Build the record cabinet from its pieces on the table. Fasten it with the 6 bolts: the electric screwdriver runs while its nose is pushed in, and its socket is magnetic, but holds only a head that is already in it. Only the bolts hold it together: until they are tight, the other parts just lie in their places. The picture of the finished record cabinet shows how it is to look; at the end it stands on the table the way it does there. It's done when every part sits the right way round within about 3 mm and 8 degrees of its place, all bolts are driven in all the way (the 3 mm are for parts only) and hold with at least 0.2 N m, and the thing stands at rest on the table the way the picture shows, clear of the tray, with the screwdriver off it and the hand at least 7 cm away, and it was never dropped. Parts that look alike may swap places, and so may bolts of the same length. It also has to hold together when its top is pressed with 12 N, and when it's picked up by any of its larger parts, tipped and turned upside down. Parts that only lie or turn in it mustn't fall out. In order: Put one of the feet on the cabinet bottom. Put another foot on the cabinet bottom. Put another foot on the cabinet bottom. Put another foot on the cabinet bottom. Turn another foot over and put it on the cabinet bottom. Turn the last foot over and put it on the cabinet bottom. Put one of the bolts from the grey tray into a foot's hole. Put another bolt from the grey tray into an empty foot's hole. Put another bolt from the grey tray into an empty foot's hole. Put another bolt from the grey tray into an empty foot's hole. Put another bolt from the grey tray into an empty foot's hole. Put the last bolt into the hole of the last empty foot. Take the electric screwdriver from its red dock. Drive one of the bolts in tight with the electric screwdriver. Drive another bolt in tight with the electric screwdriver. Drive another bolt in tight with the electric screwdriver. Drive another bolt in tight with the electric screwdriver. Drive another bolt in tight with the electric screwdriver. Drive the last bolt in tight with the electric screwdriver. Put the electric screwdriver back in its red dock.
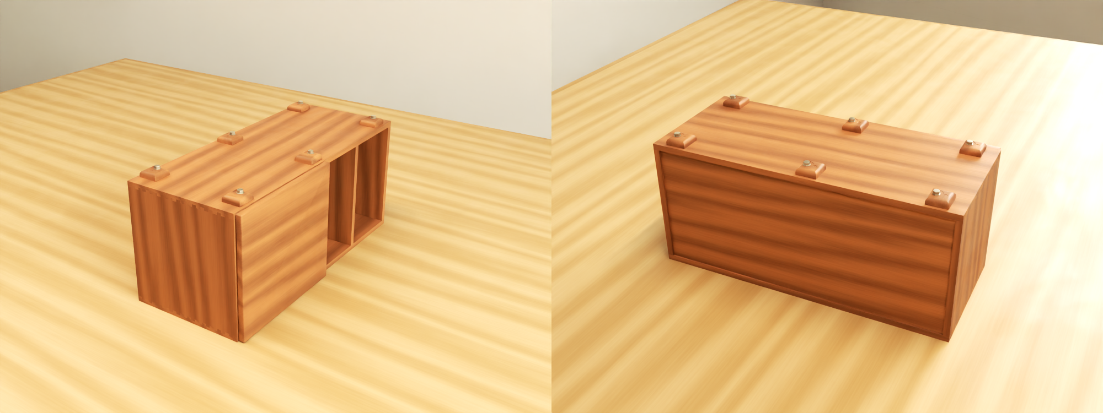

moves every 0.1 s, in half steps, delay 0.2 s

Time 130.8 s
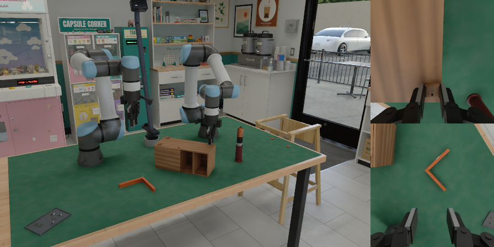C519 R440609575500600499485499401040 L536651620500600500536500593020

hold
L500504500
L500506500
hold
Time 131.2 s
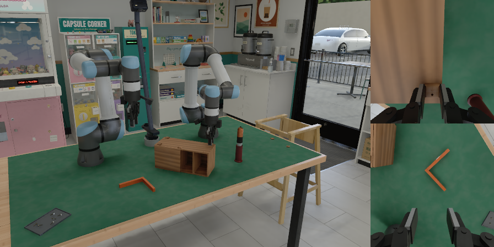C519 R440609575500600499485499401040 L536651620500600500536500593020

L500500500
hold
hold
hold
hold
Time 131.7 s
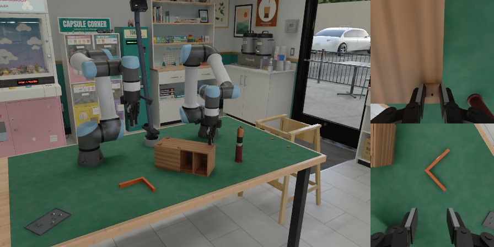C519 R440609575500600499485499401040 L536651620500600500536500593020

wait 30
L500500500500500500514
L500500500500498500512
hold
hold
hold
L500492500
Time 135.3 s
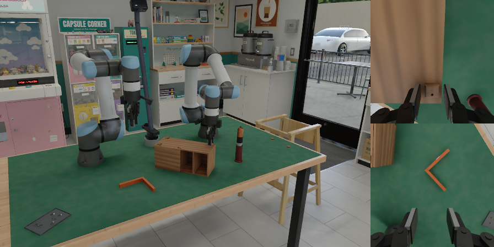C519 R440609575500600499485499401040 L536651620500600500535500594033

L500478500
L501460506
L505444518500496500500
L515452542500492500500
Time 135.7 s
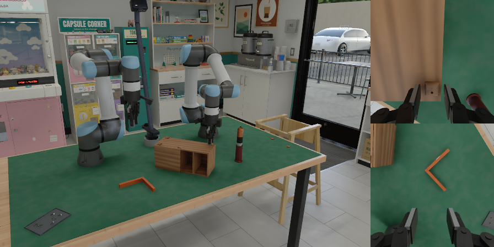C519 R440609575500600499485499401040 L536649620500600500535500594033

L527480572501490502500
L537508589501490502500
L542522594500490500500
L545530592502490499500
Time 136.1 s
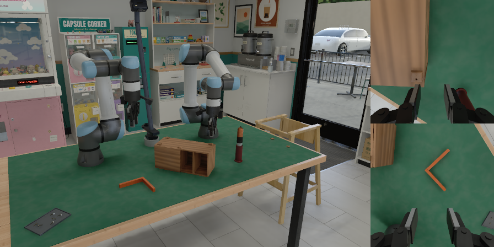C519 R440609575500600499485500401040 L539641629500600500530500595033

L549532590502488499500
L555530588502488499500
L560526586502488499508
L567524582502488499500
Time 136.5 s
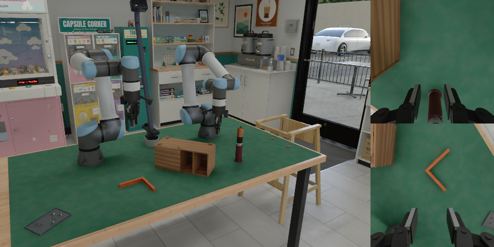C519 R440609575501600500485500401040 L549646649499600499522501597033

L571522577501490497500
L575520575502490496500
L580520572503488498500
L586520566502488499500
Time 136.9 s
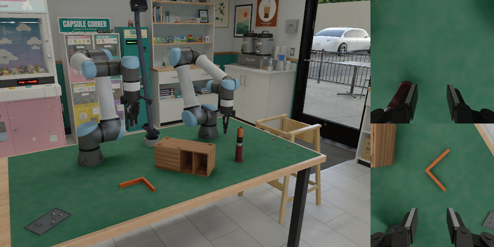C519 R440609575501600499485500401040 L563651666499600499514502599041

L586518559502488499500
L589516555502488499500
L594516552502490499500
L596516547501490497500
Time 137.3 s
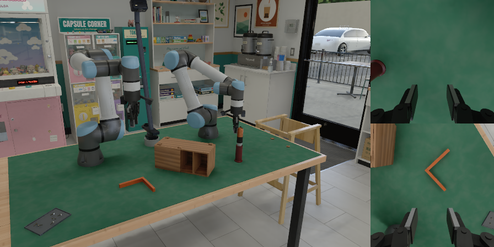C519 R440609575501600499485499401040 L581656680499600499505501600041

L597518541502488496500
L600518538503488498500
L601518532502488499500
L605516528501488497500
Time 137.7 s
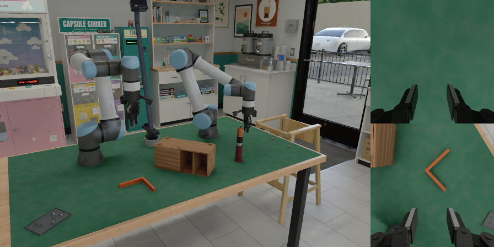C519 R440609575501600499485499401040 L601659691500600499497501600041

L606516520501490497500
L606516516501490497500
L608514512501488497500
L610514507501488497500
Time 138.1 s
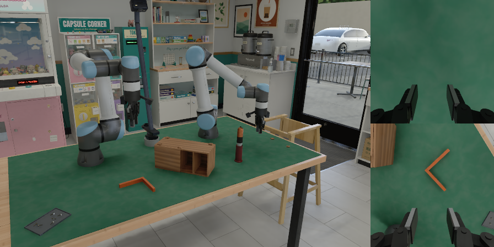C519 R440609575501600499485499401040 L623663696499600499489501599041

L610514500501488497500
L604514494500490500500
L598512490499490498500
L583510488499492498500
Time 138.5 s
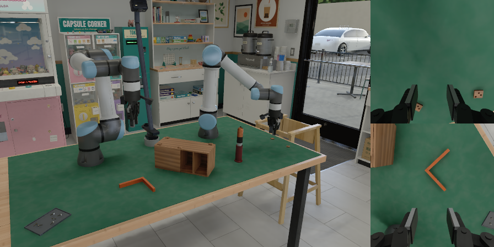C519 R440609575500600499485499401040 L646665698500600500480500598041

L568508487501494497500
L553506488501494497500
L541506491499496498500
L526504492
